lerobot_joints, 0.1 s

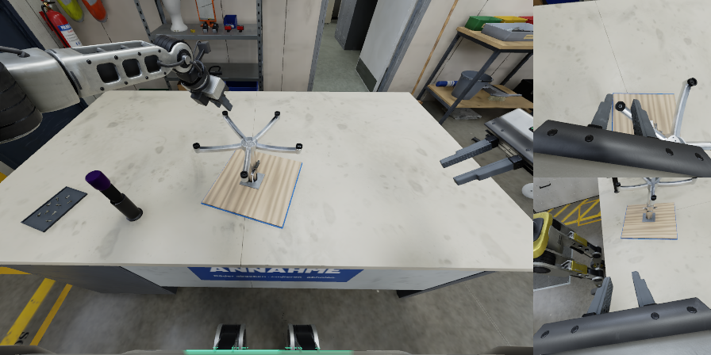R joints 33 86 -33 93 -48 87 -86, 370 -368 268, 0 71 -71, 100 0 0, 34. L joints 92 26 -100 60 -86 48 4, 679 137 231, 50 -29 -82, -50 -87 0, 32. Torso joints 437. Base. Head 0 50. Camera 117 0 546, 64 0 -77, 0 -100 0
{"right_j1.pos": 33.0, "right_j2.pos": 86.1, "right_j3.pos": -32.6, "right_j4.pos": 92.5, "right_j5.pos": -48.5, "right_j6.pos": 86.9, "right_j7.pos": -86.2, "right_grip.pos": 31, "left_j1.pos": 91.6, "left_j2.pos": 26.3, "left_j3.pos": -99.8, "left_j4.pos": 59.9, "left_j5.pos": -86.4, "left_j6.pos": 47.9, "left_j7.pos": 4.1, "left_grip.pos": 29, "t1.pos": 437.4, "forward.pos": 0.0, "left.pos": 0.0, "turn_left.pos": 0.0, "pan.pos": 0.1, "tilt.pos": 50.0}

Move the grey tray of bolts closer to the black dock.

{"right_j1.pos": 33.0, "right_j2.pos": 86.0, "right_j3.pos": -32.6, "right_j4.pos": 92.5, "right_j5.pos": -48.5, "right_j6.pos": 86.9, "right_j7.pos": -86.2, "right_grip.pos": 31, "left_j1.pos": 93.7, "left_j2.pos": 26.5, "left_j3.pos": -99.0, "left_j4.pos": 60.0, "left_j5.pos": -85.5, "left_j6.pos": 50.3, "left_j7.pos": 4.0, "left_grip.pos": 29, "t1.pos": 437.4, "forward.pos": -0.1, "left.pos": 0.0, "turn_left.pos": 0.0, "pan.pos": 0.1, "tilt.pos": 49.9}
